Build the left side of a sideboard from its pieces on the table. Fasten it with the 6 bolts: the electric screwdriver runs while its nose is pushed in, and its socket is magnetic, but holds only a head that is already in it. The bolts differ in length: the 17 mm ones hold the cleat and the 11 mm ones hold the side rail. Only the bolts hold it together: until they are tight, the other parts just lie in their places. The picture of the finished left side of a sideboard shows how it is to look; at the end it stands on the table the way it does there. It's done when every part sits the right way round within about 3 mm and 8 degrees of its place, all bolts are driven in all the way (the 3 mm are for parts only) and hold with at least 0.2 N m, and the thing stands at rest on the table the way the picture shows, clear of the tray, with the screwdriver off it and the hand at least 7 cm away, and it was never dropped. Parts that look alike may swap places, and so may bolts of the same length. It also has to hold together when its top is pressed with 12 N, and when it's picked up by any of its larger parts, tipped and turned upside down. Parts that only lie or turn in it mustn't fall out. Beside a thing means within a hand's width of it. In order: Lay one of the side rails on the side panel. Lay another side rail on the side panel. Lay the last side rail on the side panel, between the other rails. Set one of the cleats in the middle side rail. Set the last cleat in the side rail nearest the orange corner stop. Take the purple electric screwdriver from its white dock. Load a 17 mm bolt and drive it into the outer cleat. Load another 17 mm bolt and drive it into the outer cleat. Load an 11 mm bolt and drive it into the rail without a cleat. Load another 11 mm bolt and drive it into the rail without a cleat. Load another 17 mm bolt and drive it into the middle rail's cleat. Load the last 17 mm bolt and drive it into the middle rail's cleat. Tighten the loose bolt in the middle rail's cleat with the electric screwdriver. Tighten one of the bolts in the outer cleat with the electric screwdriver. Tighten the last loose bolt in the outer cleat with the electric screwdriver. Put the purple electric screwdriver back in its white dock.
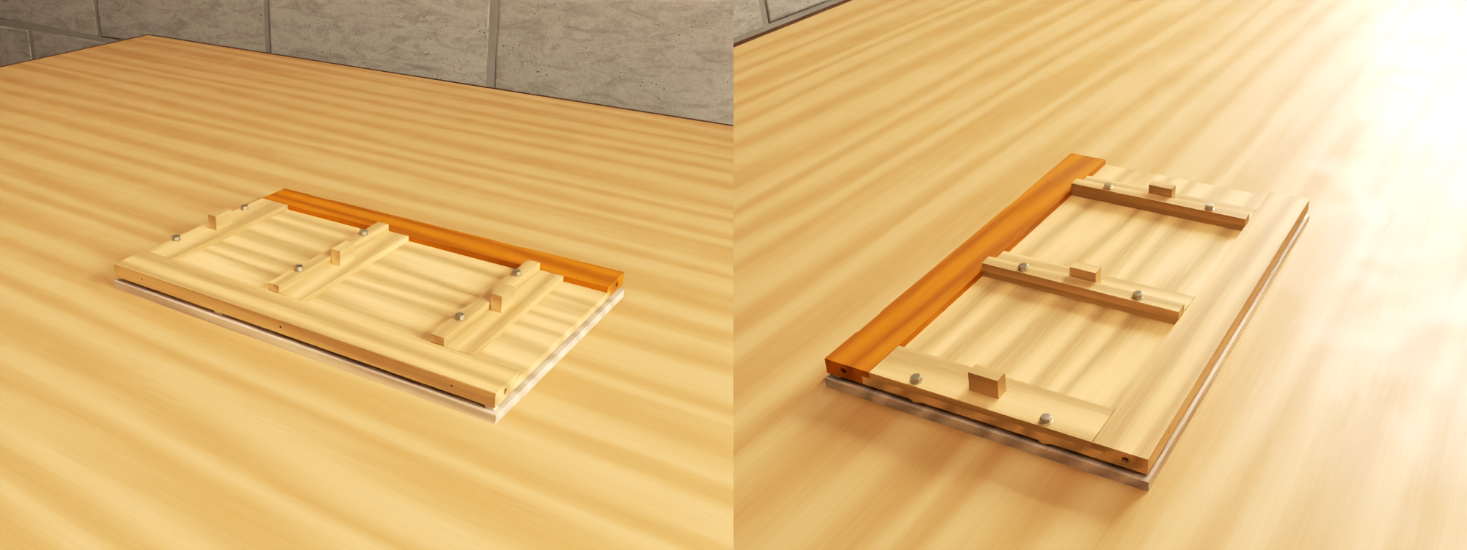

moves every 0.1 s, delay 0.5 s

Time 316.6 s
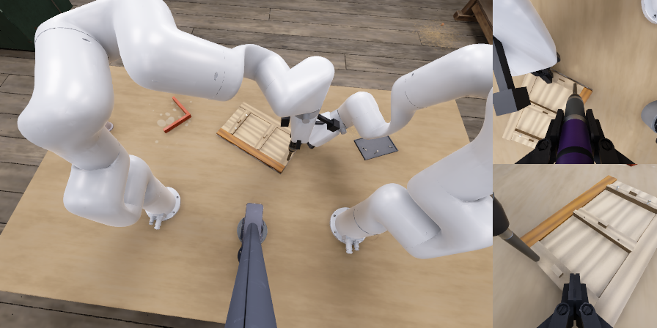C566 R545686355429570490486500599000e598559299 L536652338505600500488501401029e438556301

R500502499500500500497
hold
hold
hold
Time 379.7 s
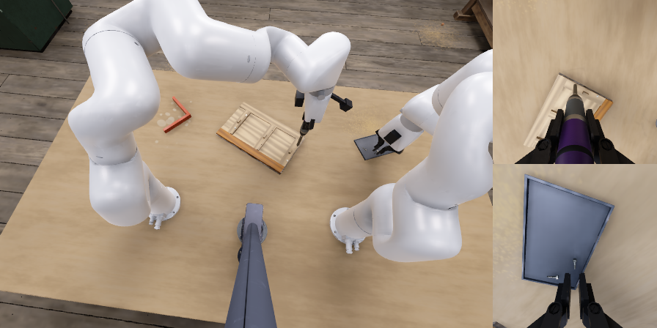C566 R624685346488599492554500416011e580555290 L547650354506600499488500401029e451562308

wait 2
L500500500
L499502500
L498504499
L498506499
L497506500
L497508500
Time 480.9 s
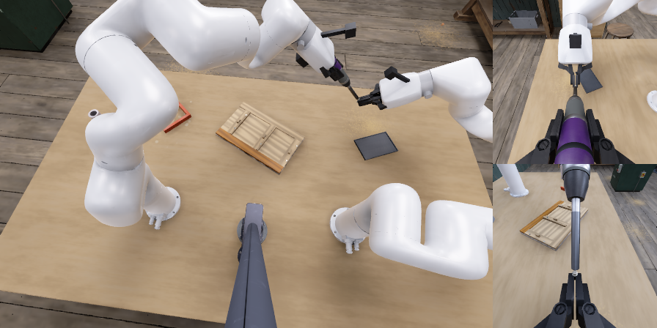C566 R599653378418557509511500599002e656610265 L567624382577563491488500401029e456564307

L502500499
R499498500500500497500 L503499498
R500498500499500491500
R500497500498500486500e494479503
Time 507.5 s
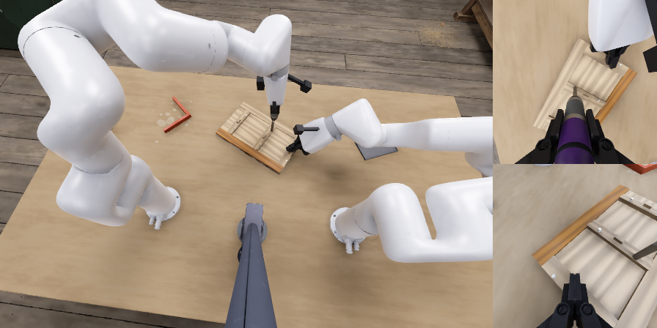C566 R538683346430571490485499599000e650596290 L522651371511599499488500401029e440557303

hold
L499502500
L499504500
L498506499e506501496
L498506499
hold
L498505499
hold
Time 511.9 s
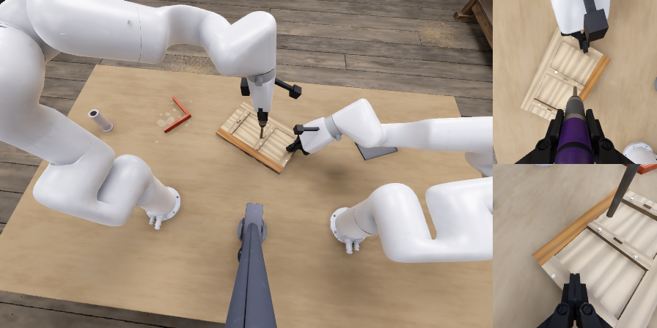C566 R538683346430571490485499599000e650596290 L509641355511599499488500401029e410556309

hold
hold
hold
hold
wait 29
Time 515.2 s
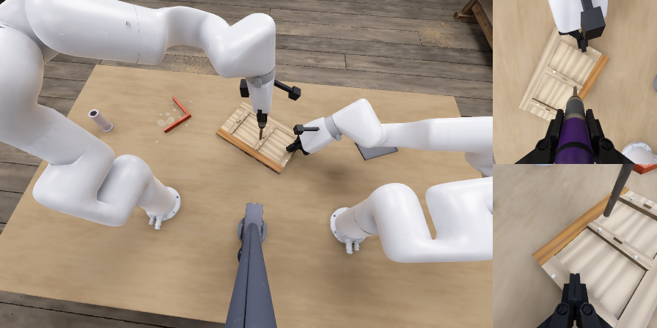C566 R538683346430571490485499599000e650596290 L509641355511599499488500401029e409556309

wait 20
L494503501500500497500
L487508502499500492500
L482513503498500487500
L482514502498500485500e456515506
L484513502499500487500
L488510501499500490500
L494507499499500494500
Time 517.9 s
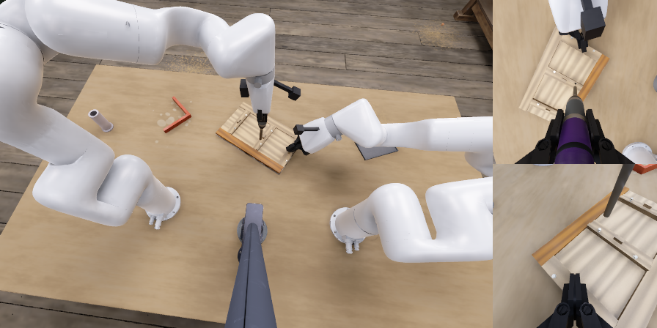C566 R538683346430571490485499599000e650596290 L507643356515599498488500401029e404557310

L496507500499500497500
L499505500
L500504499500500499500
hold
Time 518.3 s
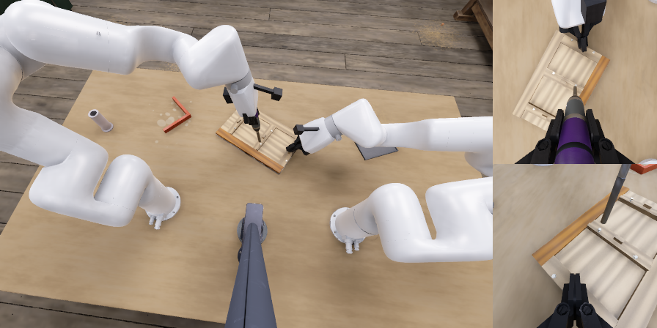C566 R538683346430571490485499599000e650596290 L501647356532595497488500401029e390562312

L501500500
L502499500500500501500
L504499500500500502500
L508498500501500505500
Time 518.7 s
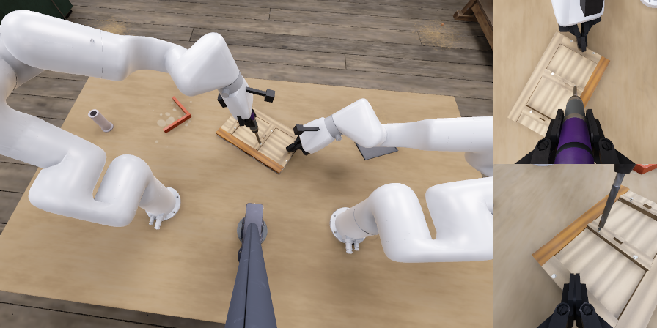C566 R538683346430571490485499599000e650596290 L500650356535593495488500401029e389563312

L512497499501500509500
L516498497502500512500
L516499497502500513500
L514501497502500512500
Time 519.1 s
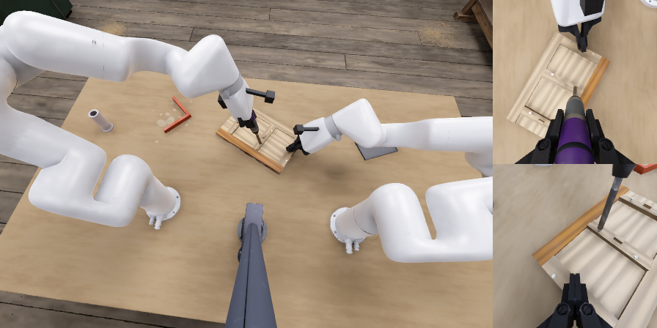C566 R538683346430571490485499599000e650596290 L501651356535594496488500401029e390562312

L511503498502500510500
L506504499501500506500
L501505500
L498506500
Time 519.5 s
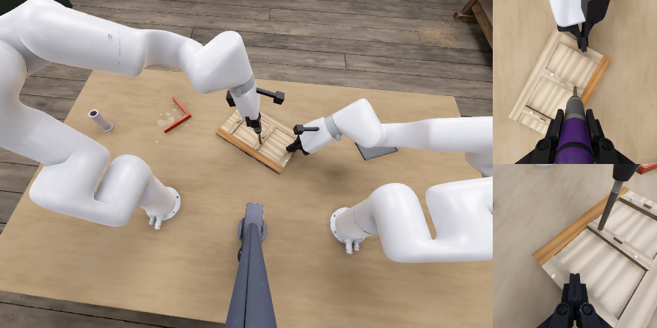C566 R538683346430571490485499599000e650596290 L506650355523597497488500401029e404557311

L497507499
L497507499
L497506499
L497506499
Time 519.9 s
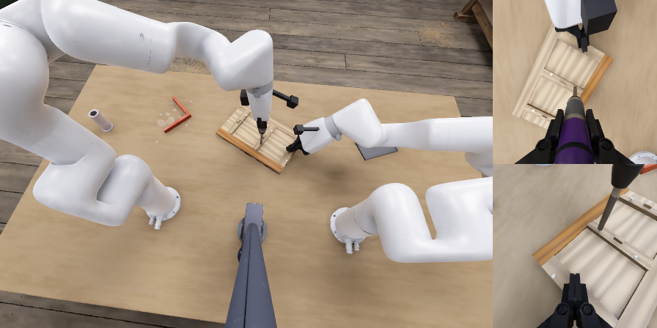C566 R538683346430571490485499599000e650596290 L510650355511599499488500401029e413555309

hold
hold
hold
hold
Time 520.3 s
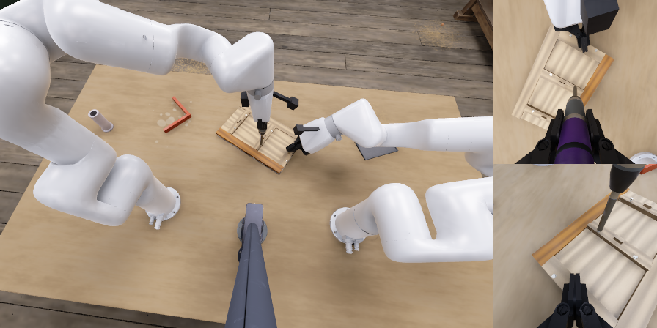C566 R538683346430571490485499599000e650596290 L510651355512599499488501401029e413555309

hold
hold
hold
hold
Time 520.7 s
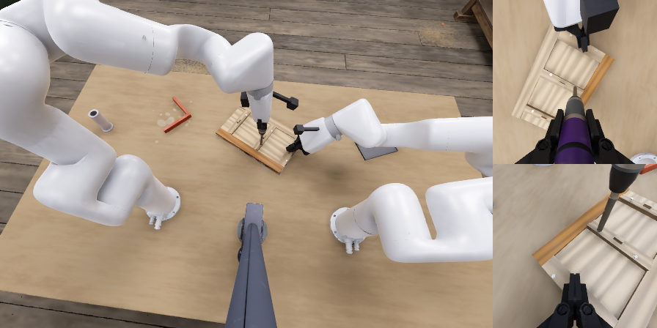C566 R538683346430571490485499599000e650596290 L510651355512599499488501401029e413555309

hold
L498506499
hold
hold
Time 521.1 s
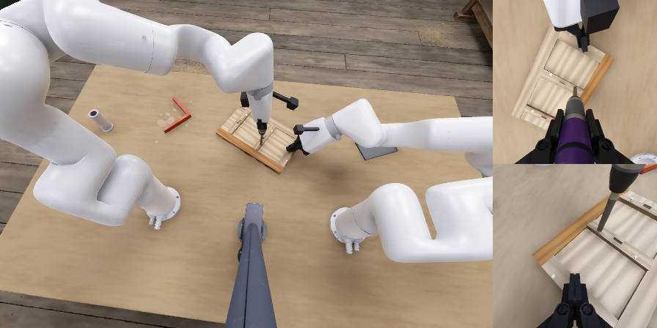C566 R538683346430571490485499599000e650596290 L510651355512599499488501401029e413555309

hold
hold
L498506500
hold
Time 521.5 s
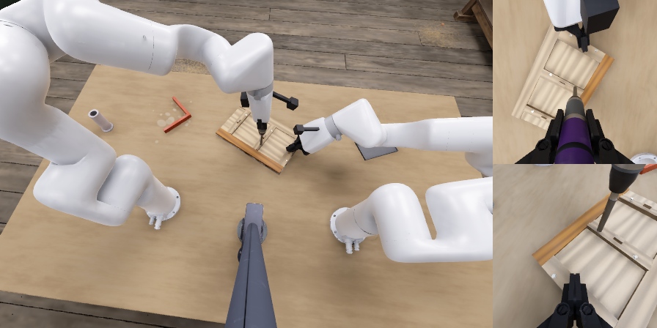C566 R538683346430571490485499599000e650596290 L510651355512599499488501401029e413555309

hold
hold
hold
hold
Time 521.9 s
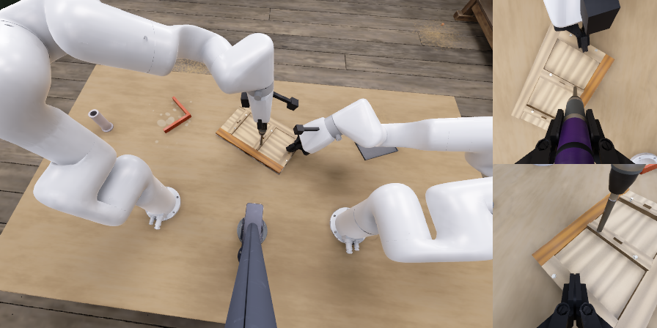C566 R538683346430571490485499599000e650596290 L510651355511599499488501401029e413555309

hold
hold
hold
hold
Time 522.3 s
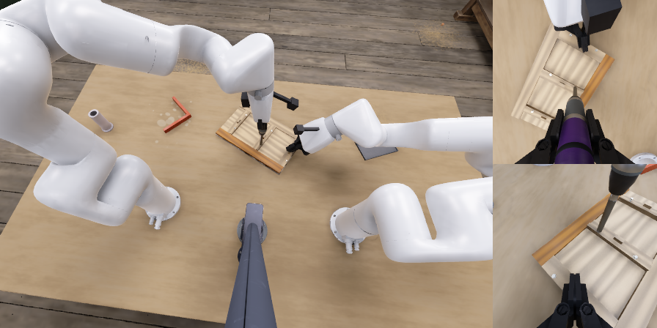C566 R538683346430571490485499599000e650596290 L510651355511599499488500401029e414555309

hold
hold
hold
hold
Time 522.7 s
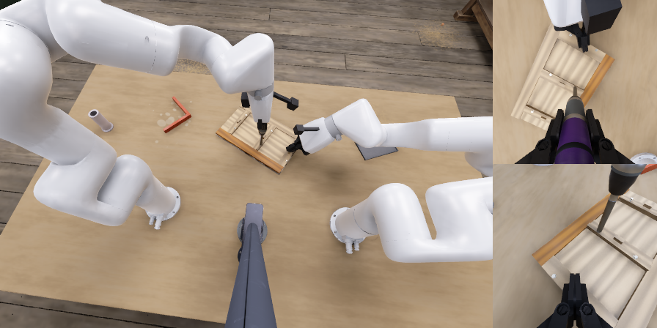C566 R538683346430571490485499599000e650596290 L510651355511599499488500401029e414555309

L498505499
hold
L498506499
hold
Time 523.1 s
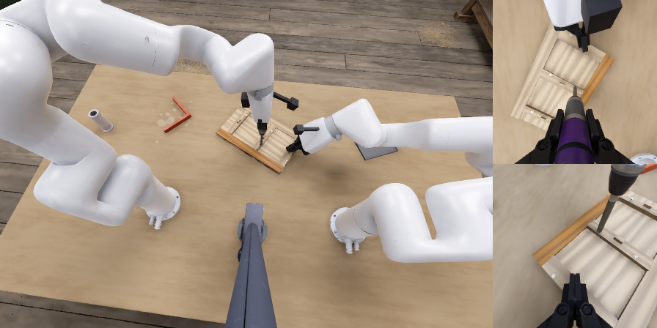C566 R538683346430571490485499599000e650596290 L510651355511599499488500401029e414555309

hold
hold
hold
hold
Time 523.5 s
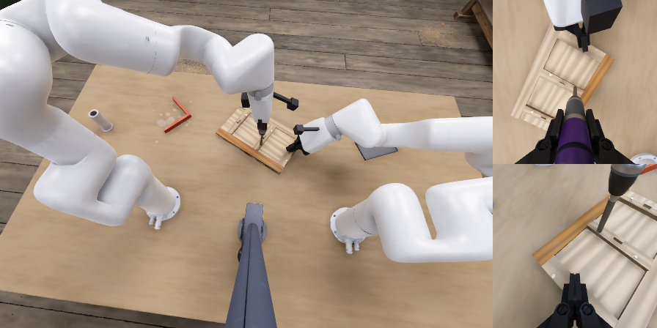C566 R538683346430571490485499599000e650596290 L510652355511599499488501401029e414555309

hold
L498506500
hold
hold
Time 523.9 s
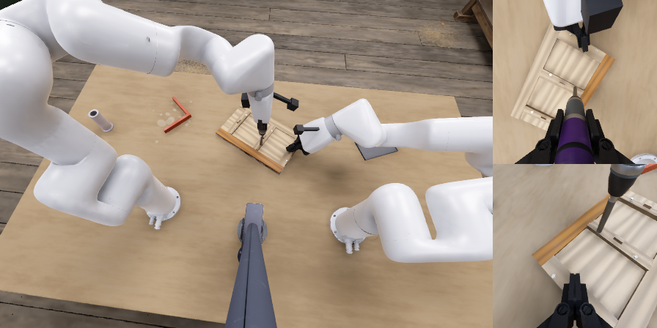C566 R538683346430571490485499599000e650596290 L510652355511599499488501401029e414555309

L497505499
hold
hold
hold
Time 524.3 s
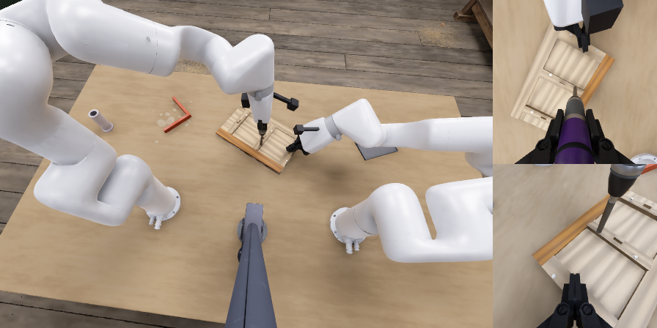C566 R538683346430571490485499599000e650596290 L510652355511599499489500401029e414555309

L497506499
hold
hold
hold
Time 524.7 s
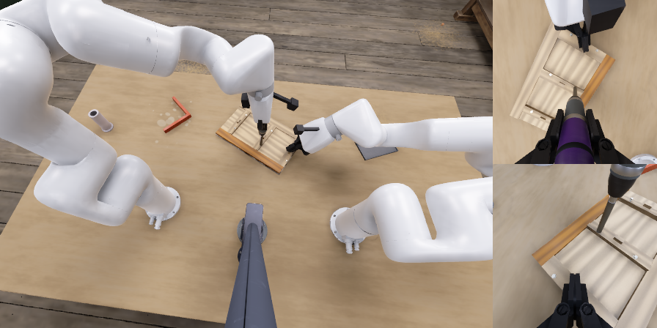C566 R538683346430571490485499599000e650596290 L510652355511599499489500401029e414555309

hold
hold
L498506499
hold
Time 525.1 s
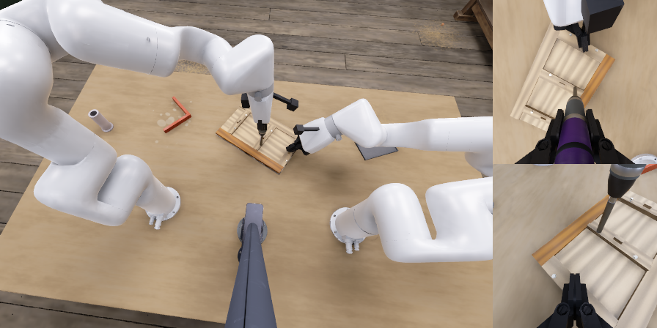C566 R538683346430571490485499599000e650596290 L510652355511599499488501401029e414555309

hold
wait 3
L497505500
L498503500
L498501500
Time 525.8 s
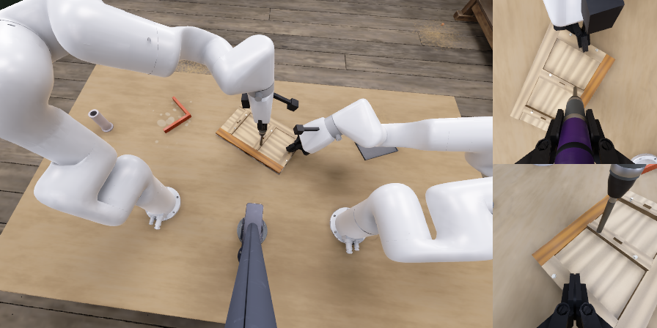C566 R538683346430571490485499599000e650596290 L510652355511599499488501401029e414555309

L499500500
L499500500
L499500500
hold
hold
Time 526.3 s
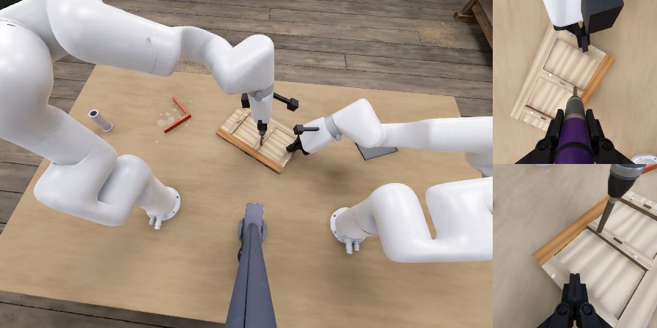C566 R538683346430571490485499599000e650596290 L510652355511599499488500401029e414555309

hold
hold
hold
L499502500
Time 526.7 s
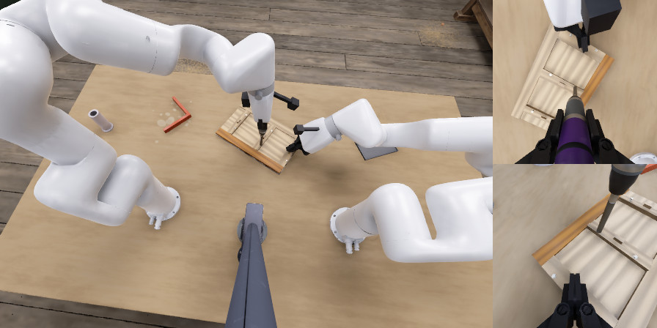C566 R538683346430571490485499599000e650596290 L510651355511599499488501401029e414555309

L499504499
L498505499
L498506499
hold
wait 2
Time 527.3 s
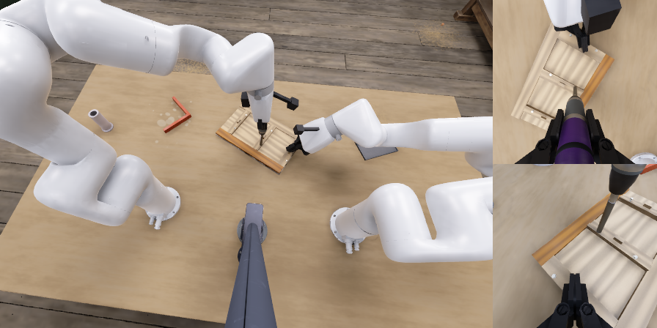C566 R538683346430571490485499599000e650596290 L510651355511599499488500401029e414555309

hold
hold
hold
hold
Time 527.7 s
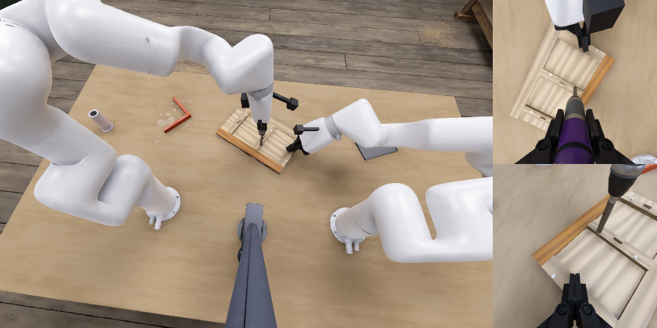C566 R538683346430571490485499599000e650596290 L510652355512599499489500401029e414555309

L499502500
L499499500
L500499500
L500500500
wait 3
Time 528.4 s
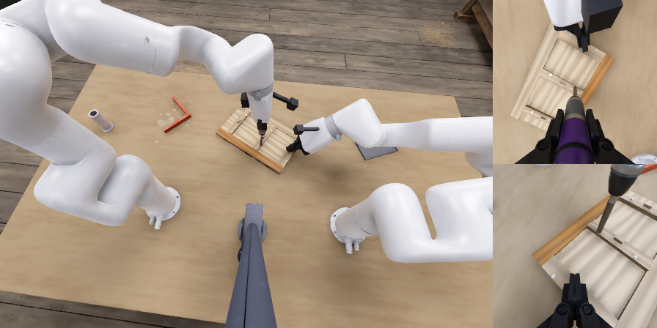C566 R538683346430571490485499599000e650596290 L510651355512599499488500401029e413555309

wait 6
L500499500
L500498501
L500497500
R500502500499500500505 L500495500
R500501500 L500492501
R501498501 L500489501
R505492502 L499486501e492502504
R512483504 L495482503
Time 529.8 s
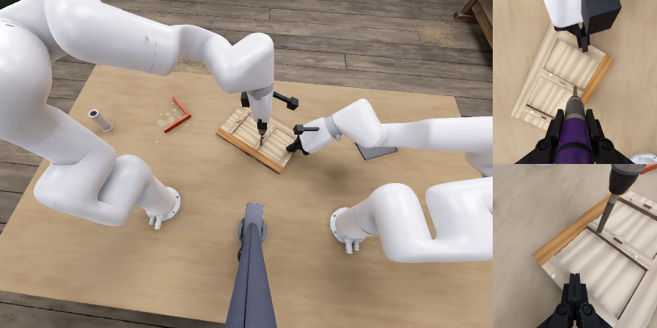C566 R538683346430571490485499599000e650596290 L510651355511599499488500401029e413555309

R521474505500501499500 L486481510
R529467508501502496500e504502457 L477482516
R534464512501504493500 L472487520
R537465514501506490500 L471491521
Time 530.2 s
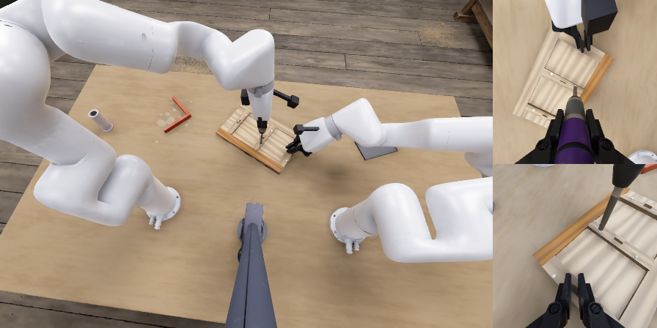C566 R539681347430571489485500599011e651597288 L510647355511599499488500401029e412556310

R536467515500507488500 L470496521
R536469516499507487500 L471497521e483506501
R537470518499507487500 L473499520
R537472518499507488500 L477499518
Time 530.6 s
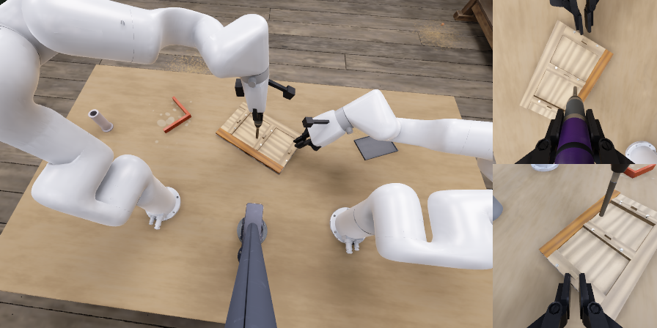C566 R548671349432573492487499599011e651597272 L503641360511599499488500401029e403558311

R537471519499506488500 L483500514
R537471519499506488500 L487500510
R531476516499506490500e490486502 L492501506
R526482513499505492500 L494501504
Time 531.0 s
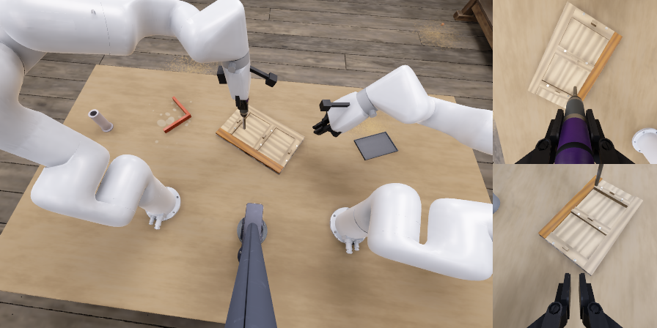C566 R563658355445584499498500600011e647590263 L491640368511599499488500401029e395560311

R520487509499503494500
R514490506
R510493504
R506495503
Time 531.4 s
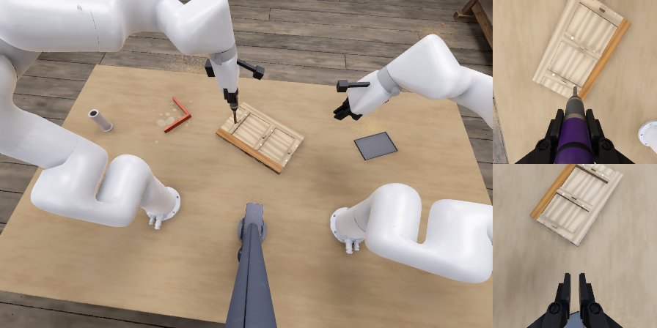C566 R578646362459591503507500600011e642584261 L484640373511599499488500401029e393560310

hold
hold
R500501500
hold
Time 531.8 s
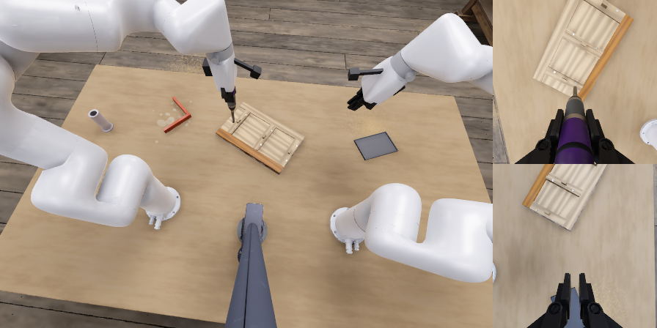C566 R585641366466594504511500599011e640582262 L483640374511599499488500401029e393561310

hold
hold
hold
hold
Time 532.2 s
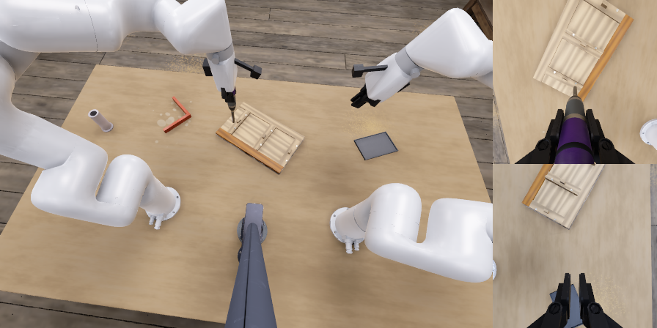C566 R586640367466594504511500599011e640581262 L483640374511599499488500401029e393561310

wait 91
L495503501500500497500
L488508502499500493500
L481513502498500488500e465517497
L480515501498500485500
L482514501498500486500
L488512501499500489500
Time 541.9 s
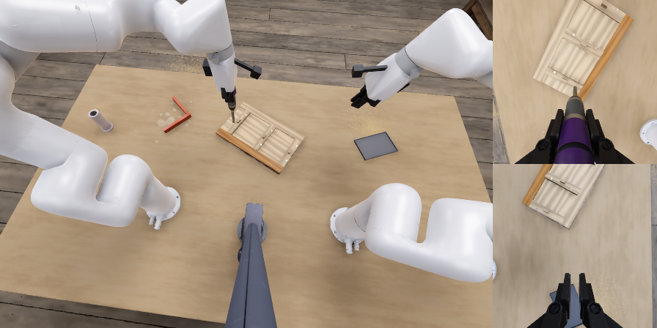C566 R586640367466594503511500599011e640581262 L483641374512599499488500401029e392561310

L494508501500500494500
L497507500500500497500
L500504500
L499504500
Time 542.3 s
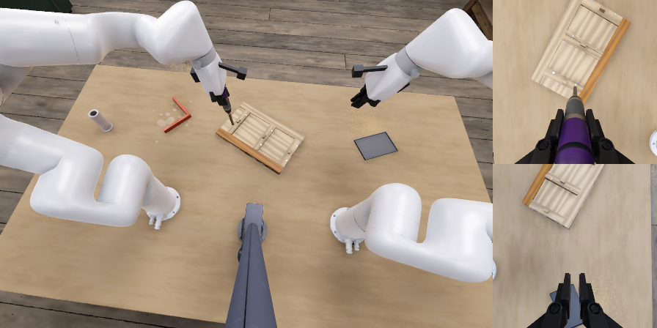C566 R586640367466594504511500599011e640581262 L475647375530595496488500401029e378568308

L500502500
L501501499
L503500499
L504499499500500501500
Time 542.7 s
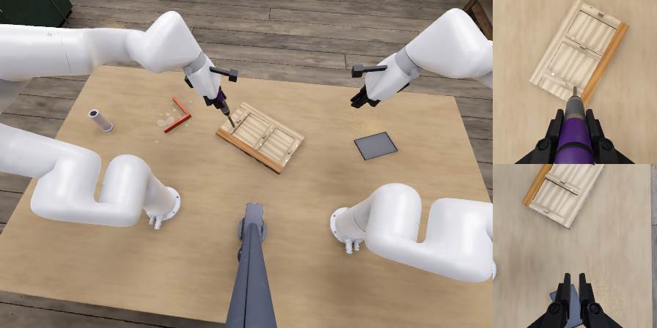C566 R586640367466594503511500599011e640581262 L474650375536593496488500401029e375571307

L508498499500500505500
L512497499501500509500
L516497498502500512500e530483509
L516498498502500513500
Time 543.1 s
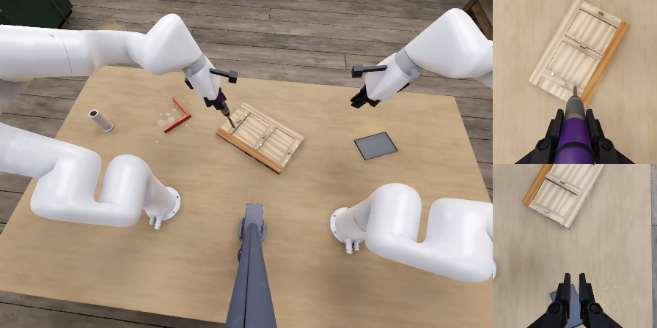C566 R586640367466594503511500599011e640581262 L474651375535593496488500401029e375570308

L515499498502500512500
L512500499502500510500
L507502499501500506500
L502503499
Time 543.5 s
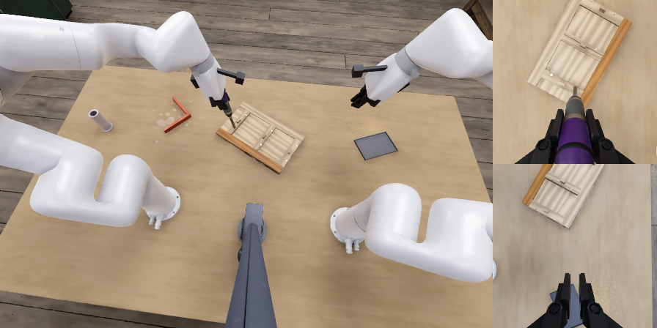C566 R586640367466594503511500599011e640581262 L479650374523597497488500401029e383565310

L499505499
L499506499
L498506499
hold
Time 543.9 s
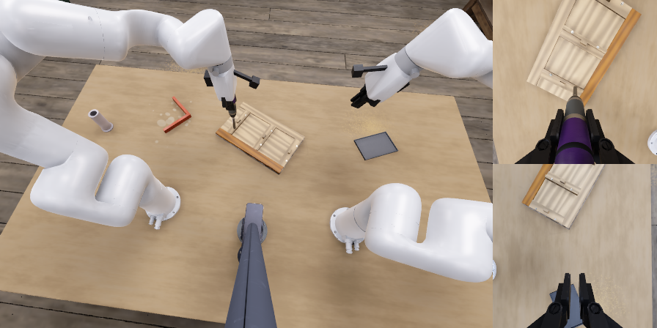C566 R586640367466594503511500599011e640581262 L484650374511599498488500401029e395560312

hold
hold
hold
L498505499
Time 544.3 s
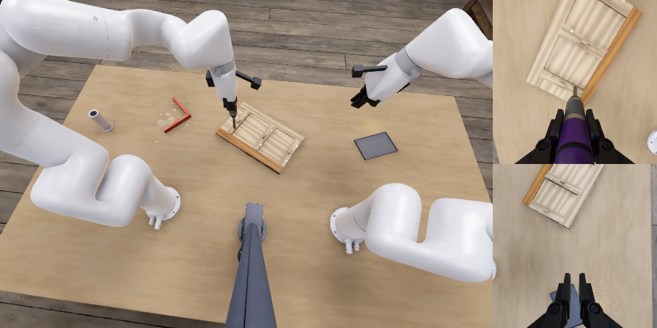C566 R586640367466594504511500599011e640581262 L484650374511599499488500401029e396560312

hold
hold
hold
hold
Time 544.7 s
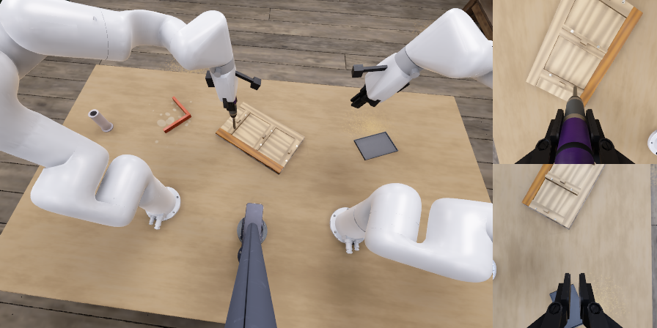C566 R586640367466594503511500599011e640581262 L484651374511599499488500401029e395560312

hold
L499505499
L499506498
L499506498500500501500
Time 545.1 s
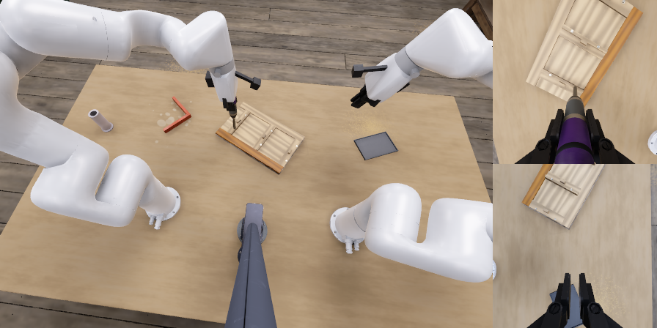C566 R586640367466594503511500599011e640581262 L484651374512599499488500401029e395560312

L498506498
hold
hold
hold
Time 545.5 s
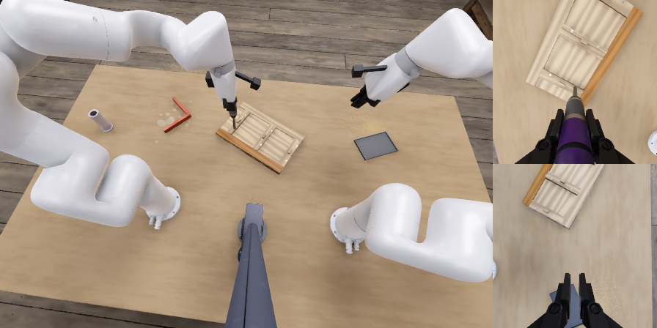C566 R586640367466594503511500599011e640581262 L484651374511599499488500401029e395560312

L498506498
hold
hold
hold
